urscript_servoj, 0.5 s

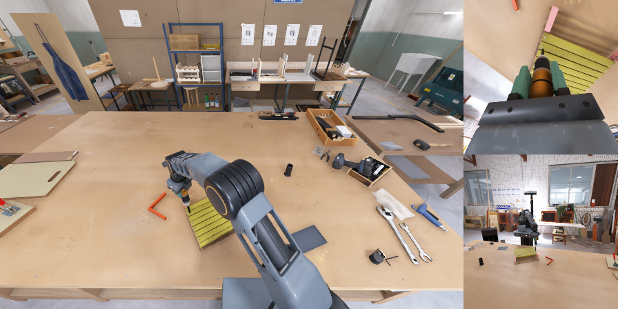R joints -42 45 75 4 51 159, 491 395 1016, 8 14 -99, 87 -49 0, 35. Torso joints 583. Base. Camera 25 168 1620, 76 1 -65, 1 -100 0
servoj([-0.7268, 0.7900, 1.3147, 0.0643, 0.8829, 2.7778])
rq_move(161)
set_torso([0.583])
set_base([0.000, 0.000, 0.0000])

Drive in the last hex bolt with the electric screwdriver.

servoj([-0.7327, 0.8244, 1.2670, 0.0622, 0.8964, 2.7856])
rq_move(189)
